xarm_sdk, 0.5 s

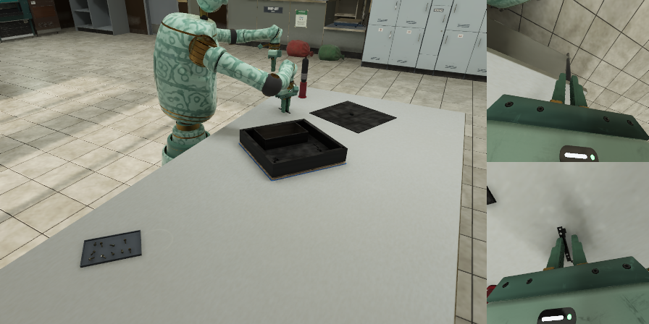R 506 -97 773, 0 0 -100, -87 -49 0, 15. L 526 324 872, 0 0 -100, 42 91 0, 10. Base. Camera 85 -1697 1407, 11 86 -50, 99 -13 0
right.set_servo_cartesian([506.1, -97.1, 772.9, -179.9, 0.2, -60.6])
right.set_gripper_position(119)
left.set_servo_cartesian([525.9, 324.4, 872.2, 180.0, 0.1, 155.0])
left.set_gripper_position(77)
base.move(0.0, 0.0, 0.0)

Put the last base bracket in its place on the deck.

right.set_servo_cartesian([510.1, -95.2, 773.3, -180.0, 0.3, -60.2])
right.set_gripper_position(72)
left.set_servo_cartesian([526.4, 324.2, 871.8, 180.0, 0.0, 155.0])
